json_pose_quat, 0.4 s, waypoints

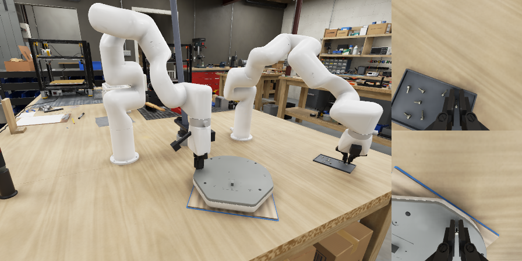R 356 -98 78, -1 0 -100, -100 0 1, 6. L 525 554 36, -24 33 -91, 81 58 0, 8. Camera 978 -419 456, -84 41 -34, 43 90 2
{"right": {"position": [0.356, -0.098, 0.078], "rotation": [0.002, 0.706, -0.708, -0.001], "gripper": 0.006}, "left": {"position": [0.525, 0.554, 0.036], "rotation": [0.187, -0.446, -0.870, -0.094], "gripper": 0.008}}

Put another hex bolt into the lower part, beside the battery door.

{"right": {"position": [0.355, -0.098, 0.077], "gripper": 0.004}, "left": {"position": [0.524, 0.554, 0.031], "rotation": [0.186, -0.446, -0.870, -0.095], "gripper": 0.009}}
